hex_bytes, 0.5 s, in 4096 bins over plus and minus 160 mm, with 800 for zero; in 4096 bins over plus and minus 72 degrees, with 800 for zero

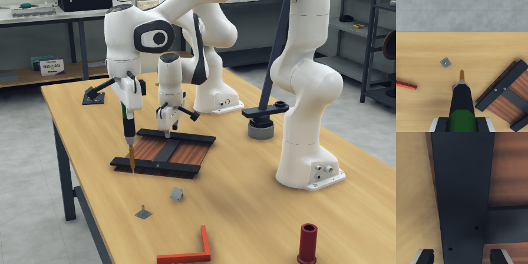R -108 747 1795, 0 100 0, -30 0 -95, 62. L -201 499 1338, 0 100 0, -38 0 93, 30. Camera 789, 0 39 92, 100 1 0

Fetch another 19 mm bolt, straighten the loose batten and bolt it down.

80D80087880080080038D8007FF800800800800FE6
